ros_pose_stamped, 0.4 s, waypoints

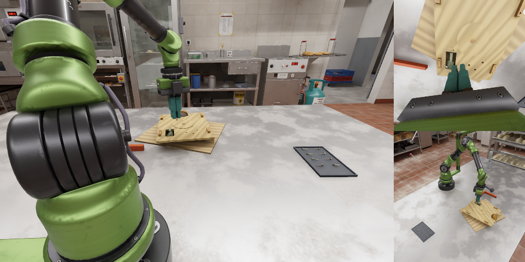R 420 -66 100, -4 -2 -100, 40 -92 0, 6. Camera -174 -122 314, 90 -2 -43, -3 -100 -1
pose: {position: {x: 0.4196, y: -0.0660, z: 0.0998}, orientation: {x: 0.978, y: 0.205, z: -0.023, w: 0.006}}
gripper: {position: 0.0061}

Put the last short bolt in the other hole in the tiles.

pose: {position: {x: 0.4359, y: -0.0457, z: 0.0704}, orientation: {x: 0.998, y: 0.054, z: -0.022, w: 0.002}}
gripper: {position: 0.0047}
